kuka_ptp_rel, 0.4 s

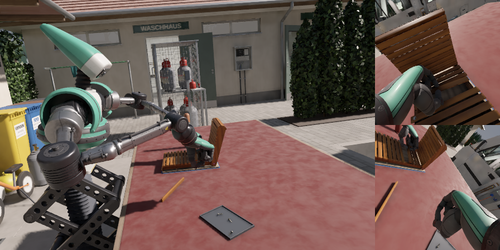R joints 24 73 -11 114 85 -63 -14, 489 -303 123, 1 0 -100, 77 63 1, 0, tips 17 41 106, 20 49 107, 7 45 64, -10 42 57, -22 41 52. L joints 89 52 -96 112 47 -47 77, 532 75 50, -3 -31 -95, -99 10 0, 2, tips 17 -33 107, 18 -57 109, 7 -44 67, -10 -41 59, -21 -40 54. Torso joints 195. Base. Camera 359 -1144 481, 12 97 -22, 99 -14 -9

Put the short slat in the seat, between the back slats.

L: PTP_REL {A1 -2.13, A2 0.97, A3 0.42, A4 -0.53, A5 -1.32, A6 3.61, A7 1.33}
L: GRIP(0.0)
